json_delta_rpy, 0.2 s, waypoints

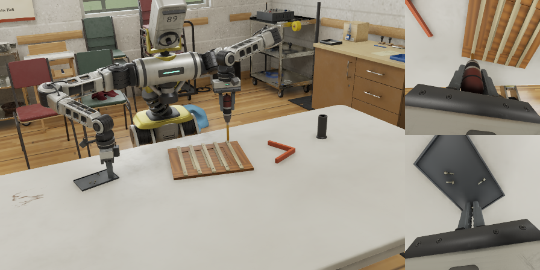R 361 -356 15, 0 0 -100, -98 21 0, 6. L 322 166 179, 1 0 -100, -26 -97 0, 36. Base. Camera 1744 -518 734, -85 34 -39, 39 92 -5

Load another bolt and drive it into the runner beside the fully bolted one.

{"right": {"position": {"x": -0.9, "y": -2.9, "z": -1.5}, "rotation": {"roll": 0.0, "pitch": 0.1, "yaw": 0.0}, "grip": 0.00}, "left": {"position": {"x": 0.6, "y": -0.3, "z": 0.0}, "rotation": {"roll": 0.2, "pitch": 0.0, "yaw": 0.0}, "grip": 0.00}, "base": {"forward": -0.1, "left": 0.0, "turn_left": 0.0}}
